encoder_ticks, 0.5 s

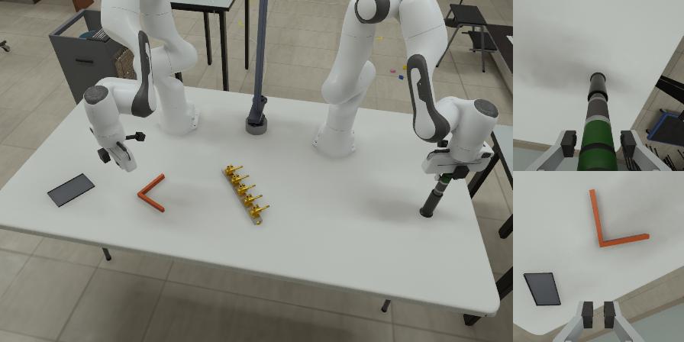R joints 41 -4 -44 146 -5 37 36, 510 -380 191, 0 0 -100, 58 82 0, 12. L joints -56 -3 5 144 1 38 -35, 354 716 198, 1 0 -100, -26 96 0, 48. Camera 1295 226 1075, -69 -12 -72, -19 98 2
2515,1998,1547,3709,1990,2473,2463,12,1416,2017,2105,3691,2055,2477,1644,48

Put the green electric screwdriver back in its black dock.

2515,1998,1547,3708,1990,2474,2463,12,1406,1939,2114,3656,2065,2589,1636,48
